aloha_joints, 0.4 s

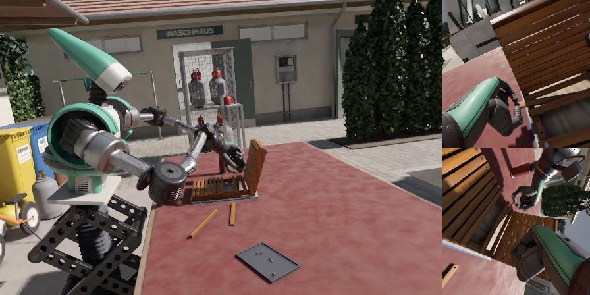R joints 67 27 -64 107 33 -71 -15, 563 3 114, 55 -29 -78, 34 93 -11, 0, tips 21 44 80, 18 46 124, 6 43 74, -10 40 66, -22 38 60. L joints 91 60 -102 104 51 -34 69, 584 184 37, 6 -30 -95, -100 2 -7, 3, tips 17 -33 106, 18 -57 108, 7 -45 63, -10 -43 56, -22 -42 51. Torso joints 195. Base. Camera 359 -1144 481, 12 97 -22, 99 -14 -9
[1.596, 1.054, -1.772, 1.811, 0.883, -0.595, 1.201, 0.03, 0.017, -0.033, 0.106, 0.018, -0.057, 0.108, 0.007, -0.045, 0.063, -0.010, -0.043, 0.056, -0.022, -0.042, 0.051, 1.173, 0.474, -1.120, 1.875, 0.573, -1.248, -0.260, 0.00, 0.021, 0.044, 0.080, 0.018, 0.046, 0.124, 0.006, 0.043, 0.074, -0.010, 0.040, 0.066, -0.022, 0.038, 0.060, 0.195, 0.000, 0.000, 0.000]

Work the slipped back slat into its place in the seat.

[1.596, 1.052, -1.772, 1.809, 0.883, -0.596, 1.202, 0.00, 0.017, -0.036, 0.104, 0.020, -0.052, 0.104, 0.007, -0.045, 0.063, -0.010, -0.043, 0.056, -0.021, -0.041, 0.052, 1.173, 0.473, -1.120, 1.874, 0.573, -1.247, -0.261, 0.00, 0.021, 0.045, 0.080, 0.017, 0.047, 0.124, 0.006, 0.043, 0.074, -0.010, 0.040, 0.066, -0.022, 0.038, 0.060, 0.195, 0.000, 0.000, 0.000]
